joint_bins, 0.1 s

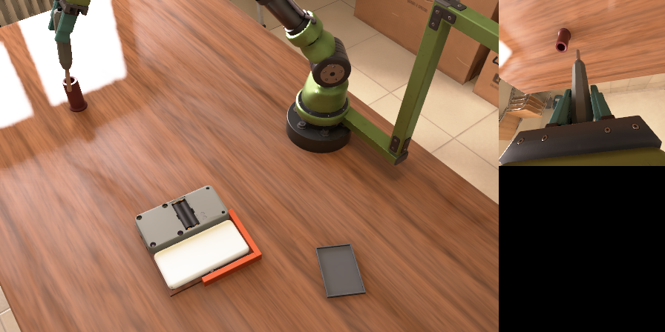R joints 32 35 -24 61 13 75 -75, 464 -384 274, 49 -12 -87, 9 99 -9, 34. Camera 687 625 912, -39 -52 -76, -80 59 0

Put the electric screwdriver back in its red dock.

130 130 125 125 129 125 136 64
